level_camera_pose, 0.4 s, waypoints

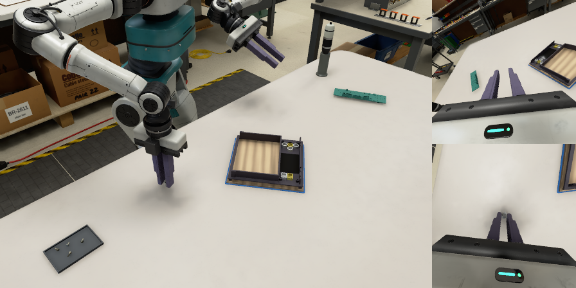R -146 687 736, 0 100 0, 90 0 -44, 16. L 193 517 1118, 74 47 -48, -63 25 -74, 27. Base. Camera 718, -1 61 79, 100 1 0
R463672434500600500590500456016 L548629529574547452437525426027 B500500500

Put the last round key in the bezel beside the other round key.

R470661437500600500579500438007
